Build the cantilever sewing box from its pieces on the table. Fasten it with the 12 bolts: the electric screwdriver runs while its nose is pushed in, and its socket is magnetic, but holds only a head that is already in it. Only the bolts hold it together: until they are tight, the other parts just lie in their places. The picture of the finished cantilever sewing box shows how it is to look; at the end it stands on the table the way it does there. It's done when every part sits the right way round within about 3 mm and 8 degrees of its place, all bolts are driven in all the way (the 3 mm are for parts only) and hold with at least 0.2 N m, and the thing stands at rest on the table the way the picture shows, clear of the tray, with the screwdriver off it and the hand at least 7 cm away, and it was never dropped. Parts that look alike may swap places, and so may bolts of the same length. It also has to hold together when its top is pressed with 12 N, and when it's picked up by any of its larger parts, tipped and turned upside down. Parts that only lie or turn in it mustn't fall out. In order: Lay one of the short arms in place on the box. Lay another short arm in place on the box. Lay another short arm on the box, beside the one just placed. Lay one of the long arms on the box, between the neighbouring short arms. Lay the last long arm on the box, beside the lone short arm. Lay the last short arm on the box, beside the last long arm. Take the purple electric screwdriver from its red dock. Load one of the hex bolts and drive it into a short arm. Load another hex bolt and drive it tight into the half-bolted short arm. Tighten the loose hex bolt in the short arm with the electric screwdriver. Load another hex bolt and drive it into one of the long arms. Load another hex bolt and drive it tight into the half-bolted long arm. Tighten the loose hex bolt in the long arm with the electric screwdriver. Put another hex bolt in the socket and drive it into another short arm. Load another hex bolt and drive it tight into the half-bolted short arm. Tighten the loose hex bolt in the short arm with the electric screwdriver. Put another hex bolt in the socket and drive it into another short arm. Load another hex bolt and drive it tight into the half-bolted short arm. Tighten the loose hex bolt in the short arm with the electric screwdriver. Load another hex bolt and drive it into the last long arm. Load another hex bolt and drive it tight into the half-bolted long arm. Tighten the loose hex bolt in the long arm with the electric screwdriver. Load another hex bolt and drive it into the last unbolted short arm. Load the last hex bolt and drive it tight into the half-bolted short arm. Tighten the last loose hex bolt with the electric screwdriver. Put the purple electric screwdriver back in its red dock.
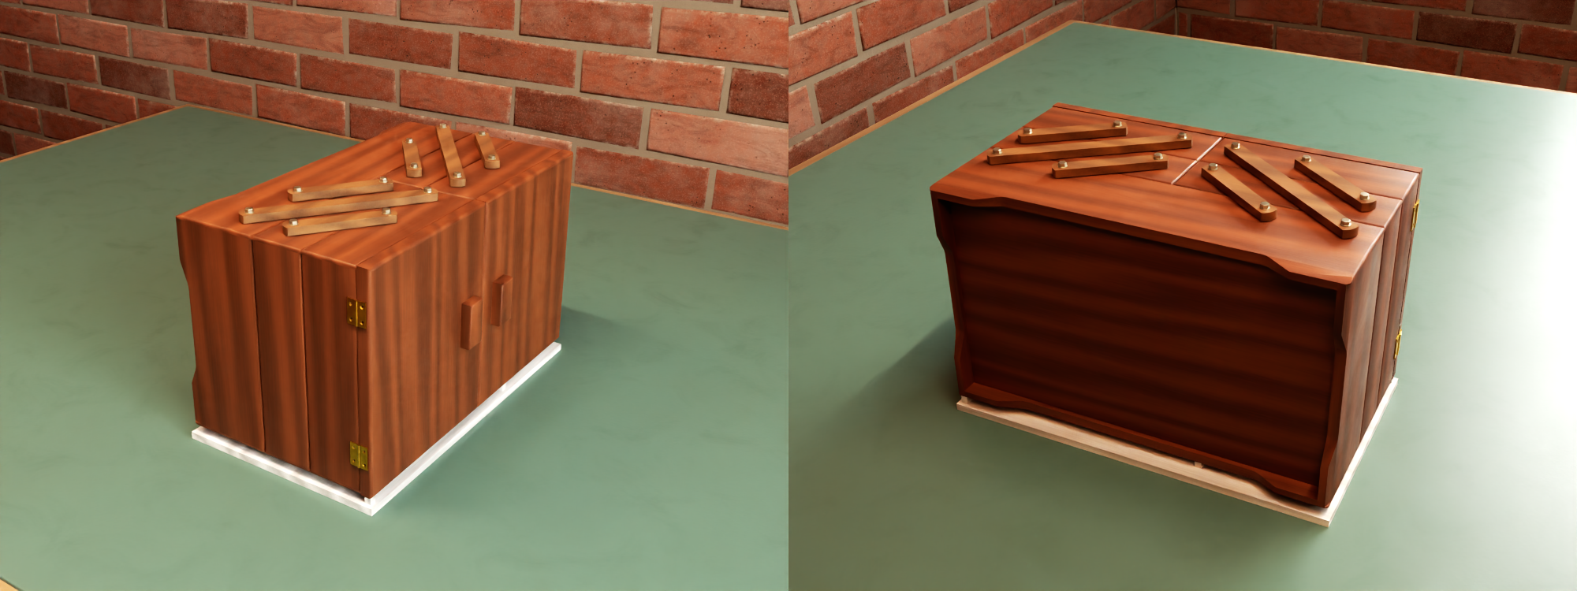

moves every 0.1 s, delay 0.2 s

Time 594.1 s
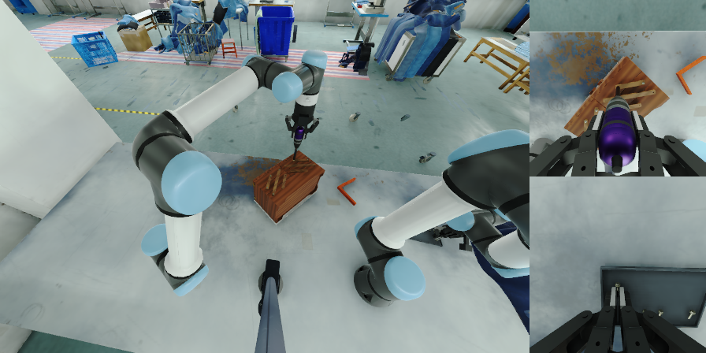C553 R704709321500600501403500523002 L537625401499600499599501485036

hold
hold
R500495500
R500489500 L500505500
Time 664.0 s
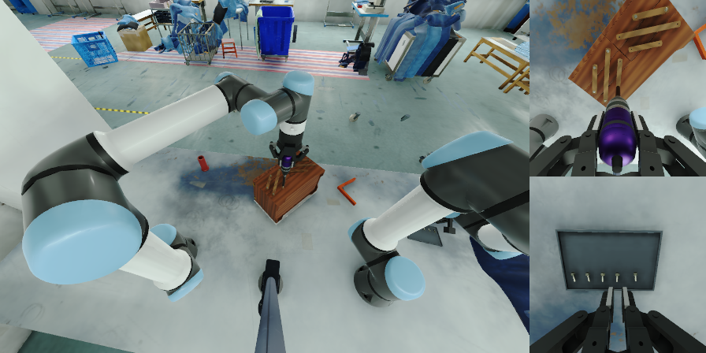C553 R692702336499600501403499524010 L520623361500600499599500485036

R500514499
R500512500500501499500
R500508500
R500505500
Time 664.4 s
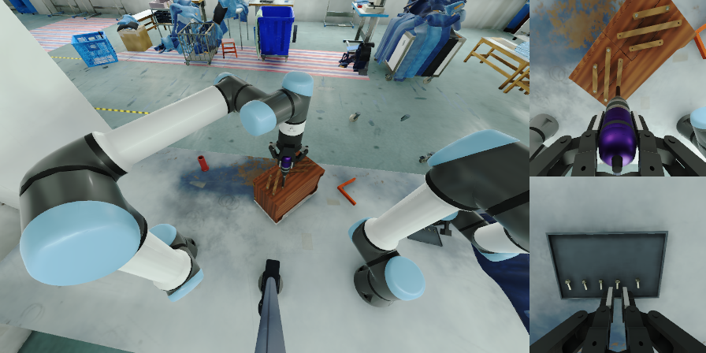C553 R692707335499600501403499526010 L520623361500600499599500485036

hold
hold
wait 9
R500502500500500500496
hold
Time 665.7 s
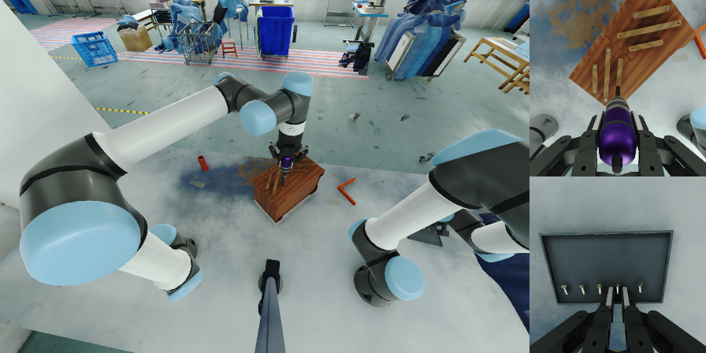C553 R692709335500600500404500527010 L520623361500600499599500485036

L500500500
hold
L500500500
L500501500
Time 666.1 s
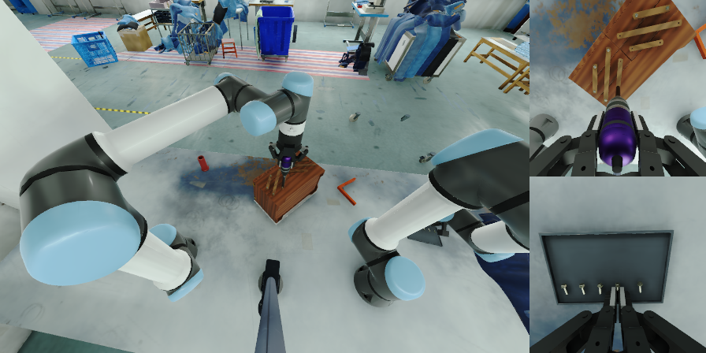C553 R692709335500600500404500527003 L520624361500600499599500485036

hold
hold
R500501500
R500496500
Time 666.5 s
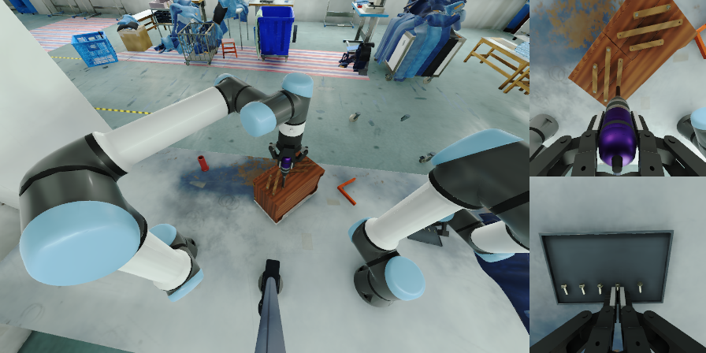C553 R692709335500600500404500527003 L520624361500600499599500485036

R500490501
R499486501
R499486500
R500491500
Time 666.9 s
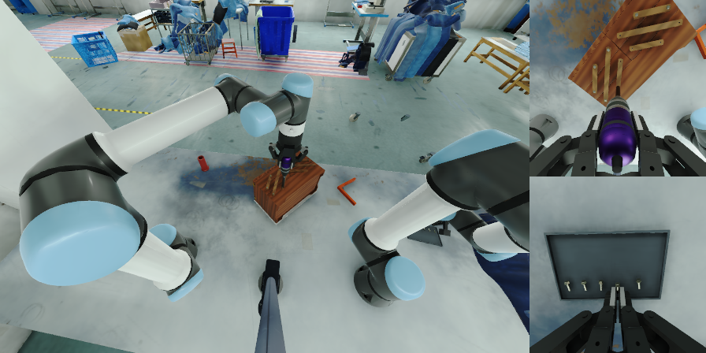C553 R692707335500600500404500527003 L520624361500600499599500485036

hold
hold
hold
hold
hold
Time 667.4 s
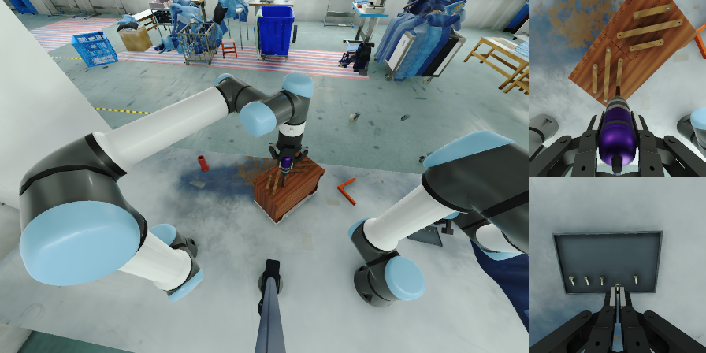C553 R691703335500600500404500527003 L520624361500600499599500485036

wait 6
L501500500
hold
hold
L500501500
hold
hold
hold
hold
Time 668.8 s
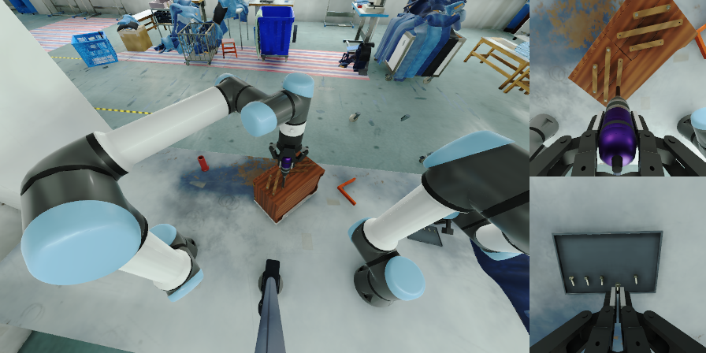C553 R691703335500600500404500527003 L520624361499600499599501485036

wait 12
R499499500500501501500
R497494501501502504500 L500502500
R494488501503504507500 L500503500
R488486502504506510500 L500504501
R482486503505507513500 L500505501
R476486505504508514500
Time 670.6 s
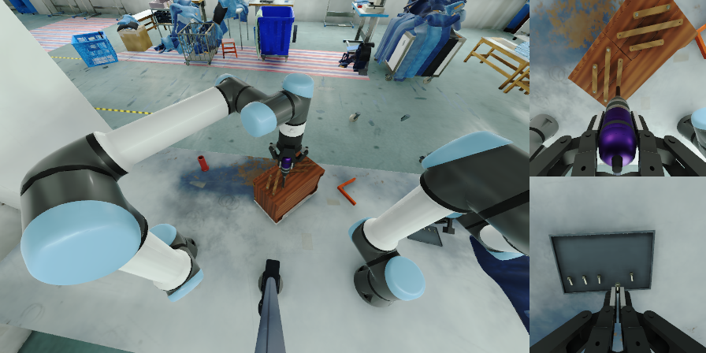C553 R690701335494600502405494530003 L520624361499600499599501485036

R470485506503509515500 L500504500
R467486508502509515500 L500504500
R467486509502508516500
R467486508501508516500
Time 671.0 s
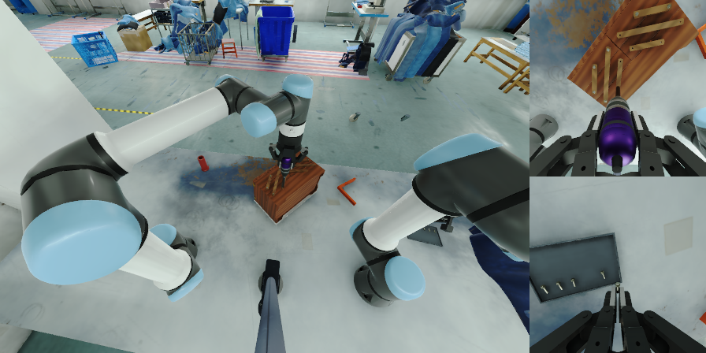C553 R680694337476597510412474540003 L520625361499600499599500485036

R466486506500509515500
R466486506499509515500
R467487506498508516500
R467488506497508516500
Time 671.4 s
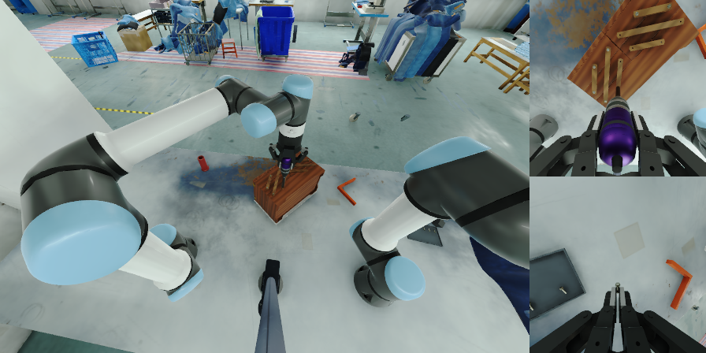C553 R665688340458589516426456550003 L520625361499600499599500485036

R466489506497508515500
R465488506496508515500
R466487507495508515500
R467486508495508515500
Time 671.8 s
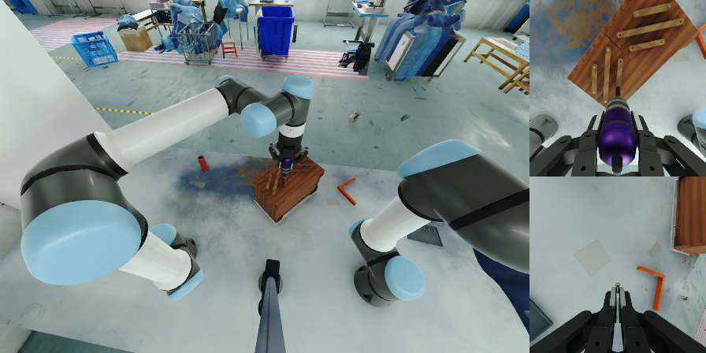C553 R651683343442579519443444561003 L520625361499600499599500485036

R467486507494508515500
R467486506494508515500 L500501500
R464485506493508515500 L500498500
R464486508492508514500
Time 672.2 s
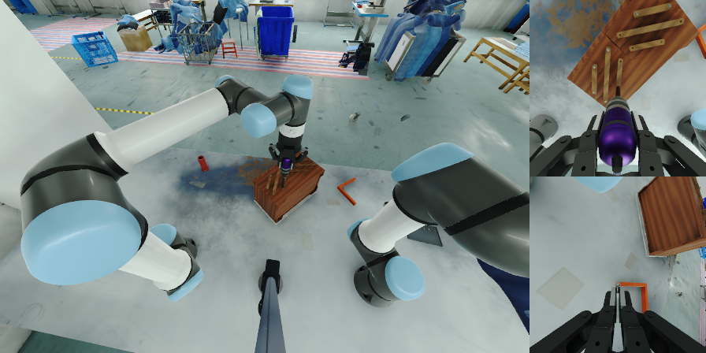C553 R637677346429567521464440571003 L520625361499600499599500485036

R466487509492507514500
R468488507492507514500 L500500500
R466487506491507514500
R466486506491507513500
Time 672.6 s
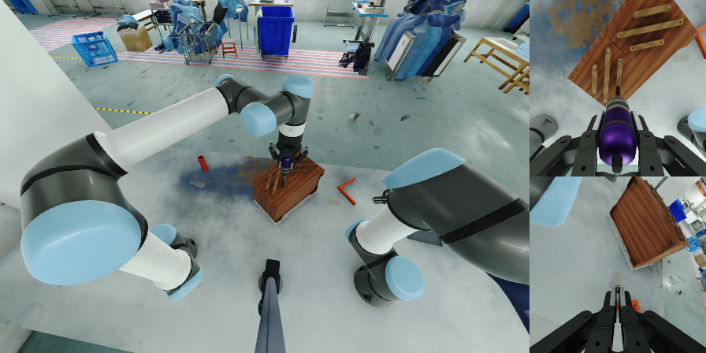C553 R622671349419555522484443581003 L520625361499600499599500485036

R465486507491507513500
R465486507490506513500
R466487507490506512500
R467488508490506512500
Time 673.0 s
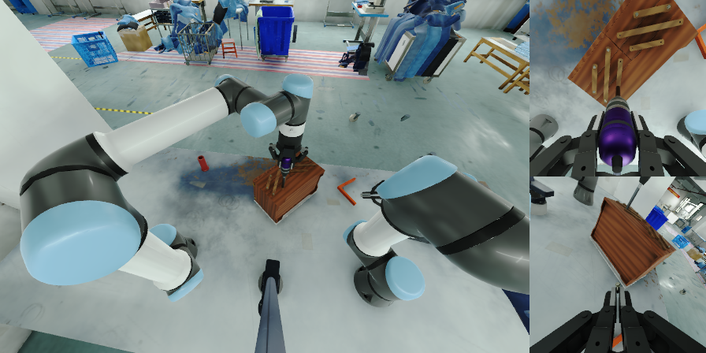C553 R607665352413542525503454589003 L520625361499600499599500485036

R466488508489506512500
R468489508489506512500
R468489508489506512500
R470491507489506512500
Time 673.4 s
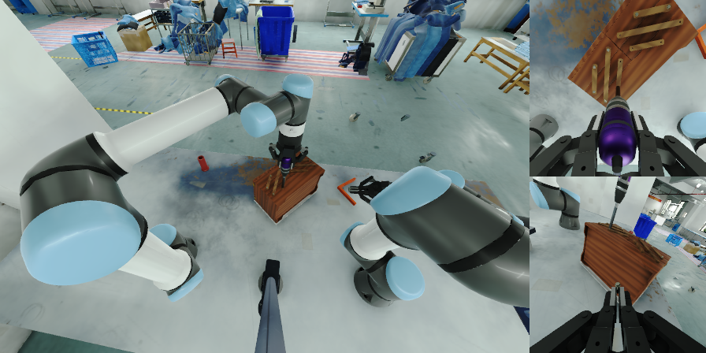C553 R594660355409532526516468593003 L520625361499600499599500485036

R472493506489506511500
R472495505490505509500
R473497505492504507500
R477499505495502505500
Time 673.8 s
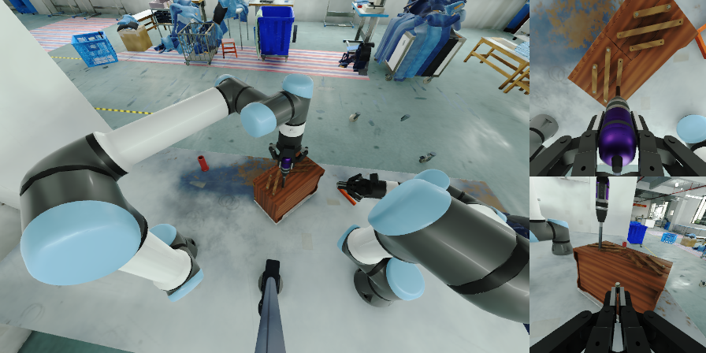C553 R579655359407520530529491595003 L520625361499600499599500485036

R481501506
R486502505
R490502503
R495502501
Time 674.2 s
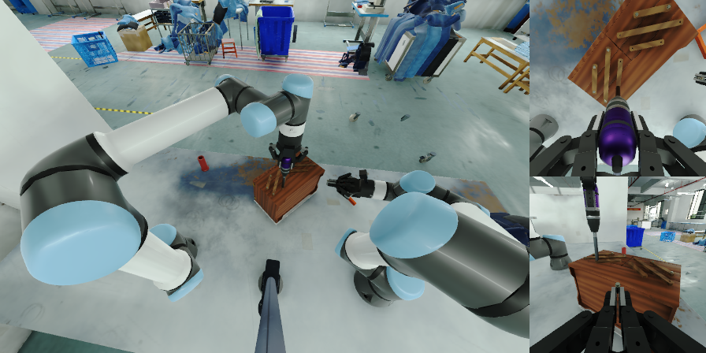C553 R569655361406516531531501595003 L520625361499600499599500485036

R498501500
hold
hold
hold
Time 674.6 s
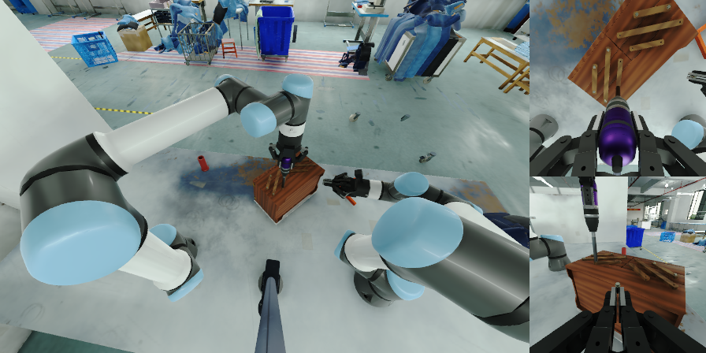C553 R567655362406515531532501595003 L520625361499600499599500485036

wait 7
L500497500
L500495499
L500495499
L500497500
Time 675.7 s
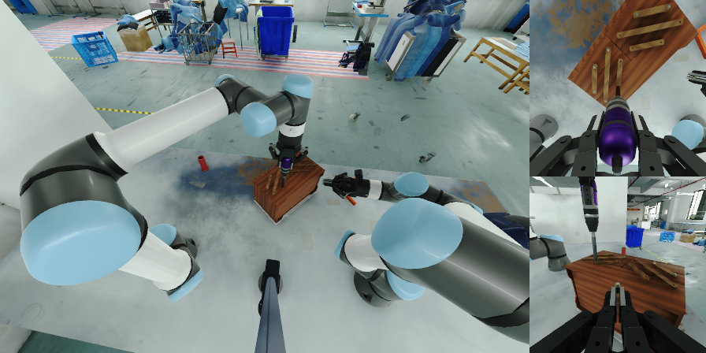C553 R566655362406516531532501595003 L520625361499600499599500485036

hold
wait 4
L500498500
L500493500
L501486500
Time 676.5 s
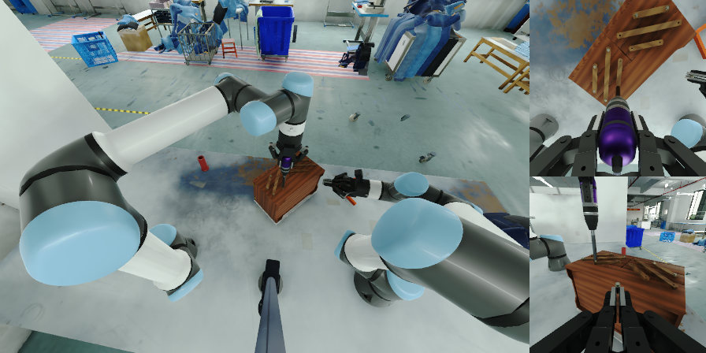C553 R566655362406516531532501595003 L520624360500600499599500485036

L508481501
L518479503
L528484505
L535490507
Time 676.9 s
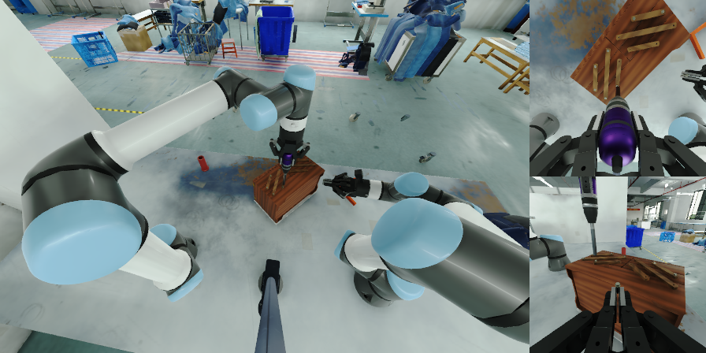C553 R567655362406516531532501595003 L521620361500600499599500485036

L539495507
L540497507
L541497507
L540498506
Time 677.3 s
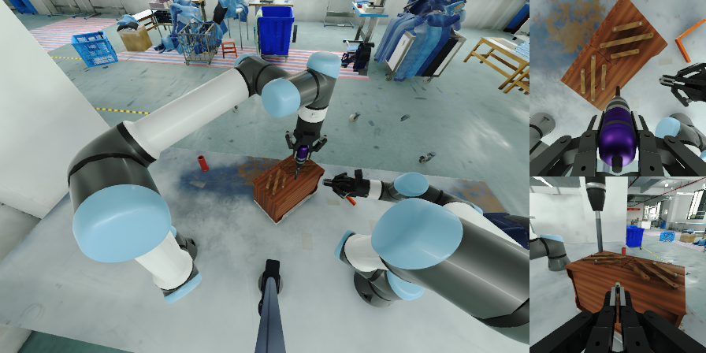C553 R566655362406516531532501595003 L536614363499600499599501485036

L537498505
L531500505
L526499504
L522500504
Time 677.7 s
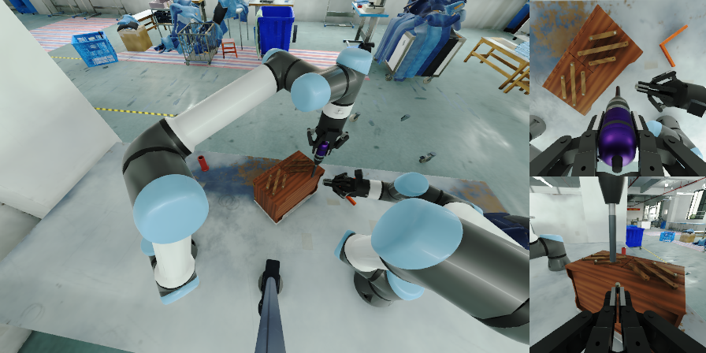C553 R566655362406516531532501595003 L553613366499600499599501485036

L517499502
L512499500
L506499500
hold
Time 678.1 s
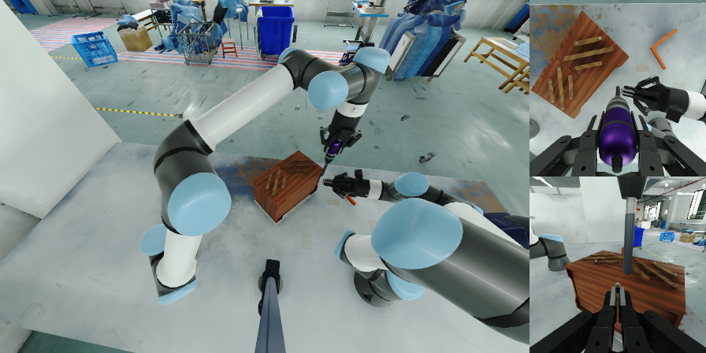C553 R566655362406516531532501595003 L562613367499600499599501485036

hold
hold
hold
L501499500
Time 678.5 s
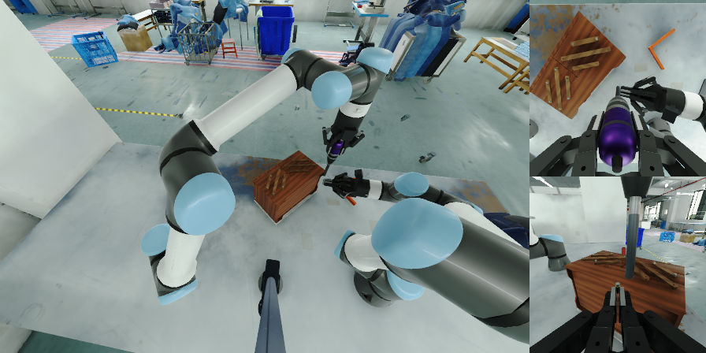C553 R567655362406516531532501595003 L564613367499600499599500485036

hold
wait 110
L499499496500501500500
L499499491500503500500
L499500491501504500500
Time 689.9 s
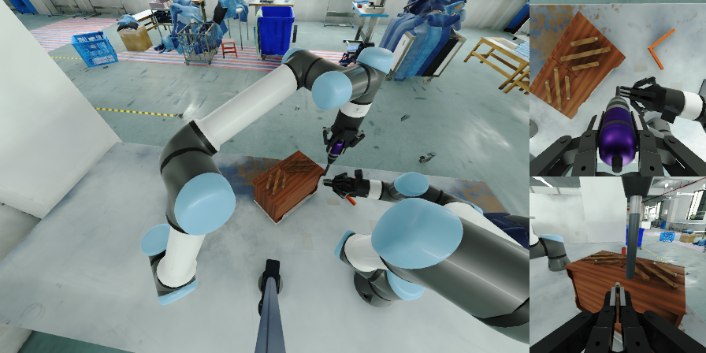C553 R566655362406516531532501595003 L564613367500600499599500485036

L499503494501505500500
L499503496
hold
R500499500
